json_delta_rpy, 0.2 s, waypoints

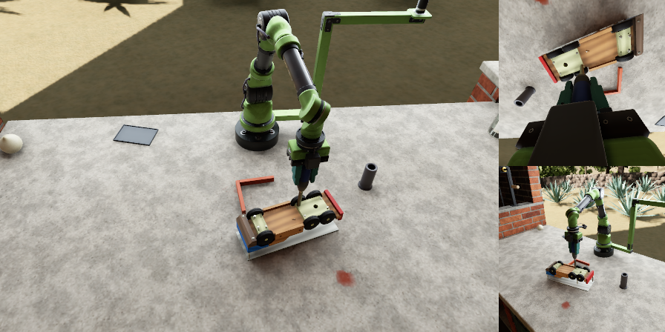R 422 84 977, 1 0 -100, 12 -99 0, 33. Camera 1060 -115 1685, -70 6 -71, 7 100 1

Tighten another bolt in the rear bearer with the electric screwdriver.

{"arm": {"position": {"x": 0.0, "y": 0.0, "z": -6.9}, "rotation": {"roll": 0.0, "pitch": -0.2, "yaw": 0.0}, "grip": 0.24}}
